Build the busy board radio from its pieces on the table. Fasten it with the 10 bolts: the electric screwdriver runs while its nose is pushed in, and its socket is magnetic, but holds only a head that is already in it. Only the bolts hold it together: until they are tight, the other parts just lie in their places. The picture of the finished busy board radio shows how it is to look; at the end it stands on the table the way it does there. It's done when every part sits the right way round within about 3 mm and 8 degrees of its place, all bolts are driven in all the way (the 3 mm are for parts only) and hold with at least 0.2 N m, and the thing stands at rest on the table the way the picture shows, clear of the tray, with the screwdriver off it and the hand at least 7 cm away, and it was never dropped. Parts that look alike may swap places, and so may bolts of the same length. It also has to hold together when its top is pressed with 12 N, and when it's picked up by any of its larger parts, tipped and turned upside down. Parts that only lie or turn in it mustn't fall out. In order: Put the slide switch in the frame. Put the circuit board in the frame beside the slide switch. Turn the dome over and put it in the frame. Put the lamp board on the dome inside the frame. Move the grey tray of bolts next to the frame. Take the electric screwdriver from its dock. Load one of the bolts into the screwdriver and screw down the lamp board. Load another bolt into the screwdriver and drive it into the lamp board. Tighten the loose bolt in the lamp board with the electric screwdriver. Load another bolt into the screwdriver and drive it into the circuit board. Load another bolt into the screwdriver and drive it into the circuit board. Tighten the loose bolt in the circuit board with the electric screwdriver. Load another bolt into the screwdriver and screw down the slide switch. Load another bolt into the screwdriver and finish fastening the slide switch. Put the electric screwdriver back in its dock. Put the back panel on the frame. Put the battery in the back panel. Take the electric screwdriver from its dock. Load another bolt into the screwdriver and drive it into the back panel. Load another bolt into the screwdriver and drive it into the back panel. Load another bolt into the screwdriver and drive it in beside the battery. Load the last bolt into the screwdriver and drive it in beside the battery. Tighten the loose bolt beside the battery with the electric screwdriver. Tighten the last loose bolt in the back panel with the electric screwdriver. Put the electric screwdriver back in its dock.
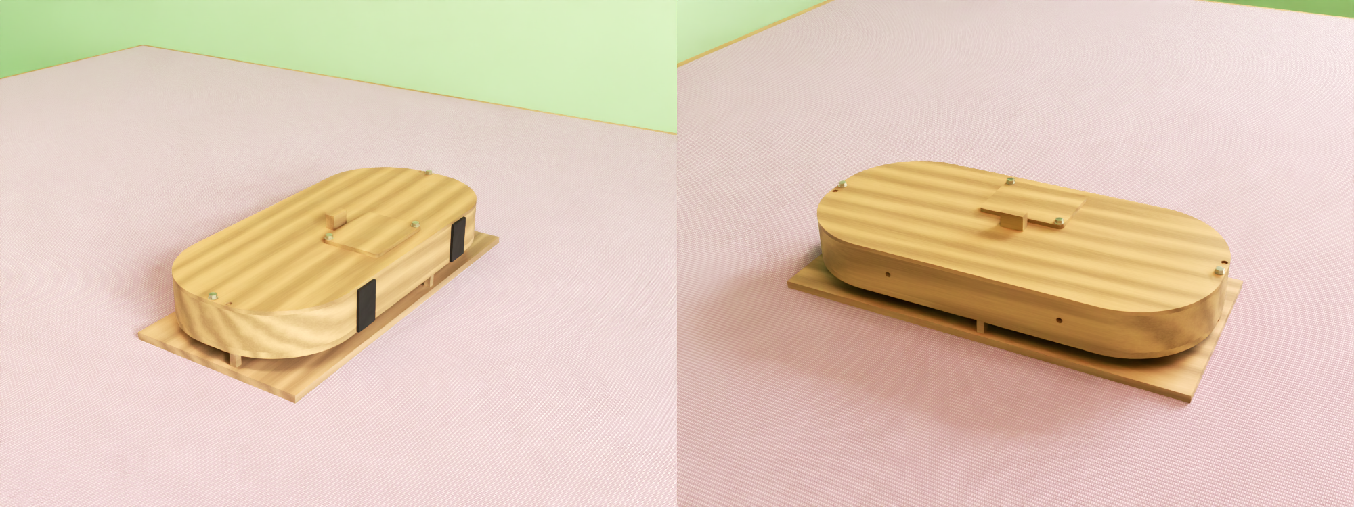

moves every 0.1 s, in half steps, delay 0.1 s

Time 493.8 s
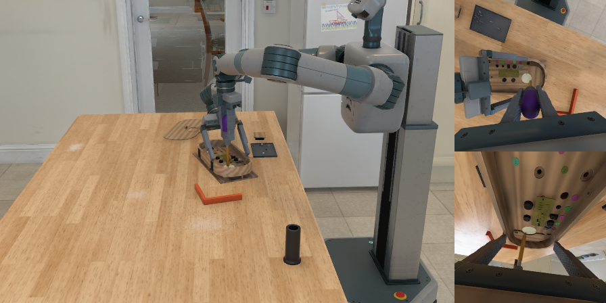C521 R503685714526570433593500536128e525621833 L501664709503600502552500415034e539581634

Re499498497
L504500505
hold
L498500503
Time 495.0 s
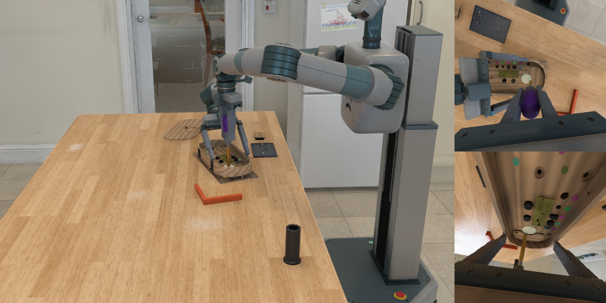C521 R503685714526570433593500536128e525620833 L501665709503600502552500415034e540580634

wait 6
L501498503
L501500503
hold
hold
L503498499
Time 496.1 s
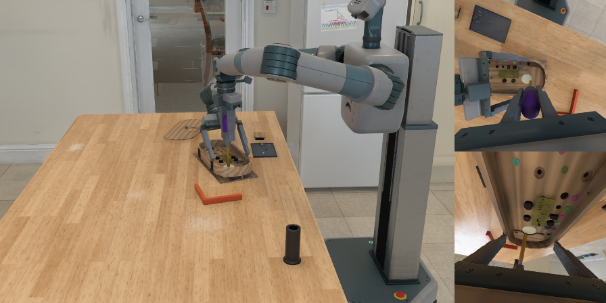C521 R503685714526570433593500536128e525620833 L501665709503600501552500415034e539580635

hold
L504496500
L505496503
L504496505
L501496505
L500496504
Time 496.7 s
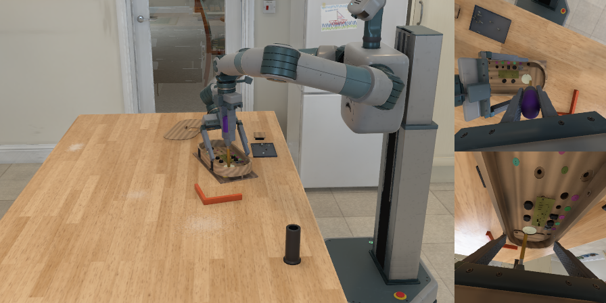C521 R503685714526570433593500536128e525620833 L502665709503600501552500415034e539580635

L498496503
L497496501
L498496499
L500500496
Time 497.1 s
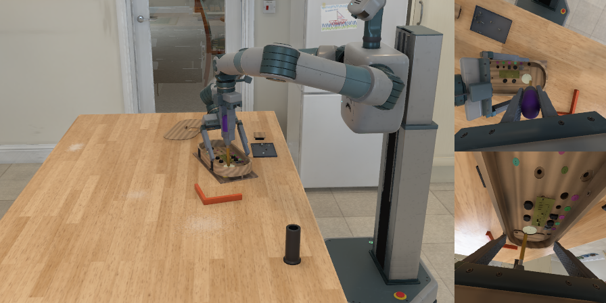C521 R503685714526570433593500536128e525620833 L501665710503600501552500415034e539580635

L501500494
L504500493
L506500494
L506500497
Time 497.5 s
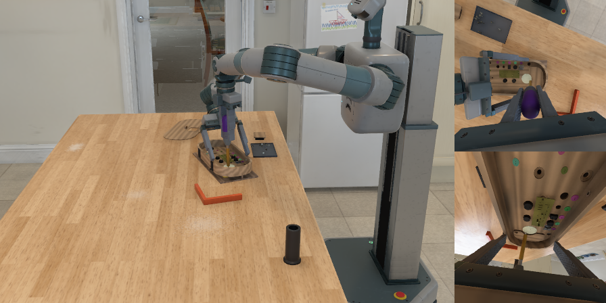C521 R503685714526570433593500536128e525620833 L501665709503600502552501415034e539581634

L507496504
L505494507
hold
L499496506
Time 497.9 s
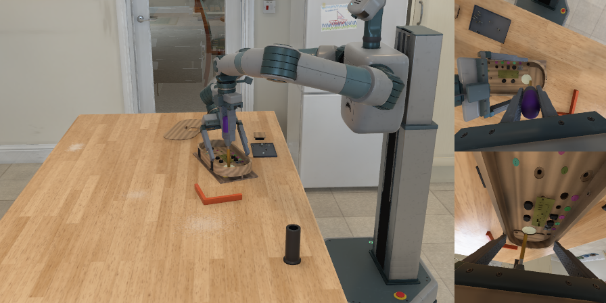C521 R503685714526570433593500536128e525620834 L502665709503600501552500415034e539580634

L497498505
L497498501
L502498497
hold
